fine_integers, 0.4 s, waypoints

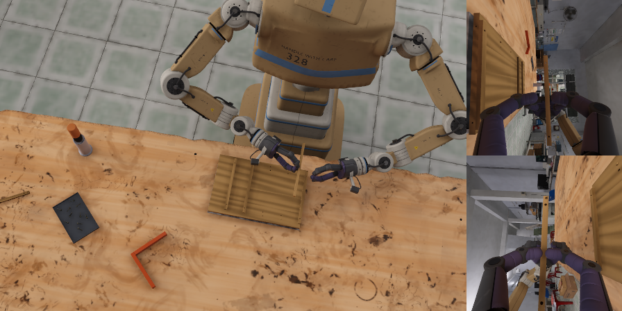R 436 4 139, 50 86 0, 0 0 -100, 3, tips 0 -11 130, 0 9 130. L 451 46 133, 38 -93 1, 0 1 100, 20, tips 0 19 130, 0 -18 131. Base. Camera 1056 -142 1742, -36 -4 -93, -17 99 2
43565,398,13869,-15272,4150,-4141,327,0,-1069,12987,0,918,12989,45052,4621,13338,15412,3037,2991,1956,0,1853,12988,0,-1763,13092,0,0,0

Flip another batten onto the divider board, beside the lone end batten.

43691,-201,13801,-15260,4158,-4136,0,0,-718,12778,0,449,12717,45150,4025,13351,15459,3035,2991,1960,0,1815,12992,0,-1768,13084,471,-7736,-1326
